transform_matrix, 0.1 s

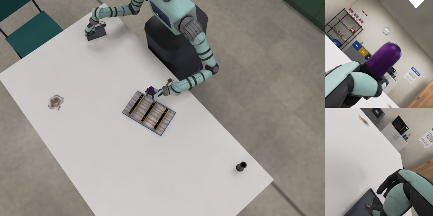R 478 -389 39, 8 -3 -100, 99 -15 8, 2, tips 15 29 91, 15 51 92, 5 36 62. L 492 292 209, 47 -88 11, -88 -47 -7, 0, tips 30 -52 87, 16 -29 66, 5 -26 63. Base. Camera 829 980 1909, -19 -29 -94, -76 64 -5
right matrix: 0.148 0.986 0.079 0.478 0.989 -0.146 -0.029 -0.389 -0.017 0.082 -0.996 0.039; gripper: 0.002; thumb: 0.015 0.029 0.091; index: 0.015 0.051 0.092; middle: 0.005 0.036 0.062
left matrix: -0.115 -0.878 0.465 0.492 0.066 -0.474 -0.878 0.292 0.991 -0.070 0.112 0.209; gripper: 0.000; thumb: 0.030 -0.052 0.087; index: 0.016 -0.029 0.066; middle: 0.005 -0.026 0.063
base: 0.000 0.000 0.000

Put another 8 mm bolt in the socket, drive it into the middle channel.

right matrix: 0.234 0.972 0.006 0.474 0.972 -0.234 -0.004 -0.406 -0.002 0.007 -1.000 0.034; index: 0.015 0.050 0.092; middle: 0.005 0.037 0.062
left matrix: -0.112 -0.878 0.465 0.492 0.061 -0.473 -0.879 0.292 0.992 -0.070 0.106 0.210; thumb: 0.028 -0.063 0.080; index: 0.016 -0.037 0.042; middle: 0.004 -0.039 0.046
